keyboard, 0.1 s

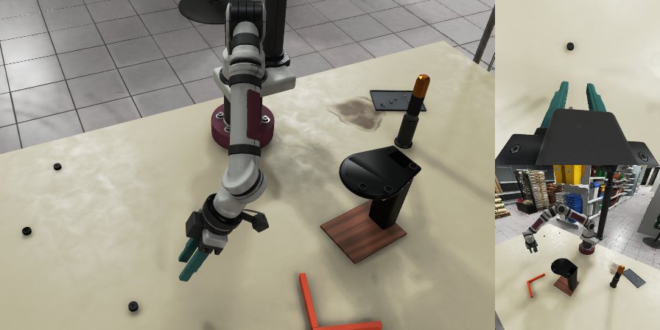R -99 779 535, -44 90 -5, -12 0 99, 31. Camera 871, 2 69 72, 100 -2 0

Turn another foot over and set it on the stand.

> a18 f8 s7 j1
